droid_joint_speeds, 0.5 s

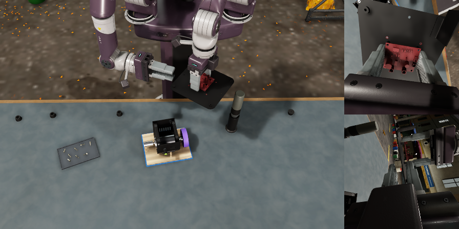R joints 22 21 53 104 -91 -90 -88, 385 -72 307, 35 94 -1, 0 1 100, 22. L joints -24 19 14 93 0 54 79, 431 26 325, -1 0 -100, -82 58 1, 62. Torso joints 755. Base. Camera 1143 -73 1101, -59 0 -81, 1 100 -1

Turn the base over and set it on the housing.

[-0.03, -0.01, 0.00, 0.01, 0.03, 0.01, 0.00, 0.77, 0.02, -0.01, 0.00, 0.01, 0.01, -0.01, -0.02, 0.45, 0.000, -0.001, -0.262, 0.008]
